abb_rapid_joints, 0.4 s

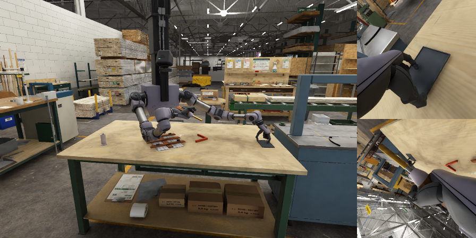R joints 47 -5 76 -90 96 -49, 538 28 1148, -4 80 60, -19 58 -79, 0, tips 35 62 104, 21 37 68, 5 36 68, -11 31 64, -25 29 62. L joints 26 54 61 41 -69 11, 478 731 780, -11 -8 -99, -82 -56 14, 44, tips 15 -6 121, 24 -86 122, 5 -43 74, -11 -40 66, -27 -37 60. Torso joints 308. Base. Camera 1589 -565 1384, -88 41 -26, 42 91 0
T_ROB_R: MoveAbsJ [47.1,-4.8,76.4,-89.8,95.8,-48.6], vmax, fine, tool0;
T_ROB_R: g_MoveTo 0.0;
T_ROB_R: Set_thumb [34.7,62.5,103.7];
T_ROB_R: Set_index [21.1,37.2,68.4];
T_ROB_R: Set_middle [5.0,35.7,68.5];
T_ROB_R: Set_ring [-10.6,31.5,64.4];
T_ROB_R: Set_little [-25.2,29.2,61.8];
T_ROB_L: MoveAbsJ [26.3,53.8,61.0,41.2,-68.9,11.5], vmax, fine, tool0;
T_ROB_L: g_MoveTo 43.7;
T_ROB_L: Set_thumb [15.1,-6.2,120.7];
T_ROB_L: Set_index [24.2,-86.4,121.9];
T_ROB_L: Set_middle [5.0,-43.4,74.1];
T_ROB_L: Set_ring [-11.3,-40.1,66.1];
T_ROB_L: Set_little [-27.0,-37.3,59.8];
Set_torso [308.5];
Set_base [0.0,0.0,0.0];

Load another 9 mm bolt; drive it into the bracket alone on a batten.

T_ROB_R: MoveAbsJ [47.4,-4.8,76.4,-90.0,96.0,-48.4], vmax, fine, tool0;
T_ROB_R: Set_thumb [33.9,65.1,102.3];
T_ROB_R: Set_index [20.1,46.6,56.5];
T_ROB_R: Set_middle [7.0,45.6,58.1];
T_ROB_R: Set_ring [-9.6,43.5,52.4];
T_ROB_R: Set_little [-25.2,40.2,46.8];
T_ROB_L: MoveAbsJ [28.6,52.4,59.2,39.5,-69.2,10.5], vmax, fine, tool0;
T_ROB_L: g_MoveTo 43.4;
T_ROB_L: Set_thumb [15.2,-6.1,120.7];
T_ROB_L: Set_index [24.1,-86.4,122.1];
T_ROB_L: Set_middle [5.0,-43.4,74.2];
T_ROB_L: Set_ring [-11.6,-40.5,65.5];
T_ROB_L: Set_little [-27.3,-37.3,59.9];
